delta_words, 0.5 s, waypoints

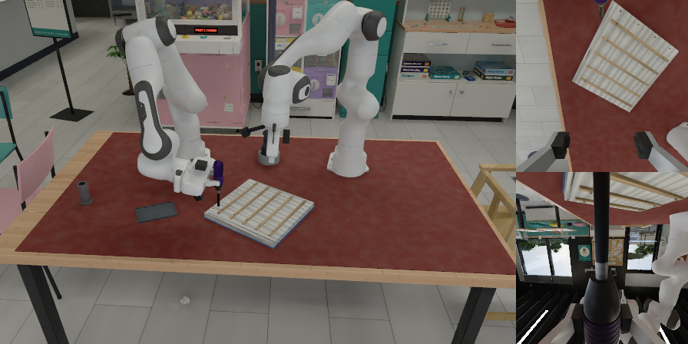R -139 777 1250, 98 13 -16, 16 -1 99, 35. L 47 668 1240, -6 100 0, 7 0 100, 70. Camera 973, 0 51 86, 100 0 0

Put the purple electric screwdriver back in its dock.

R left 126 up 14 away 11 cw 7 tipleft 2 close 35 L right 53 near 3 tipaway 0
